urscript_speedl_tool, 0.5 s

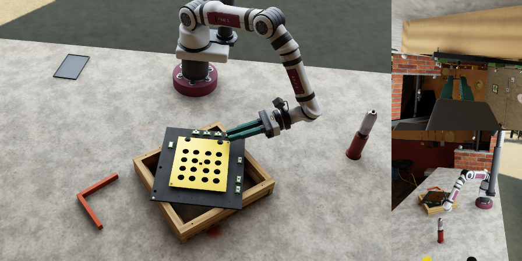R 107 856 775, -95 25 -18, 19 -1 -98, 13. Camera 966, 0 73 68, 100 0 0

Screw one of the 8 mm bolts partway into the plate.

speedl(in_tool([-0.032, -0.001, -0.002, 0.10, 0.67, -0.56]), a=5)
rq_move(214)
